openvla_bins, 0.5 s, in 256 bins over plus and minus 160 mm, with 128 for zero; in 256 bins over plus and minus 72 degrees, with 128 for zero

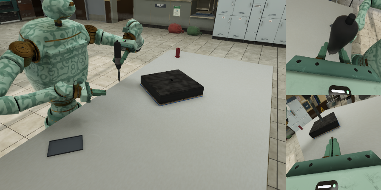R -208 -12 1045, 89 3 45, 33 63 -70, 2. L -126 -176 1012, -38 89 -25, -87 -25 43, 35. Base. Camera 1407, 0 -87 -50

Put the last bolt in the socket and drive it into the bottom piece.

171 105 149 114 127 113 0 128 128 128 128 128 128 60 128 128 128
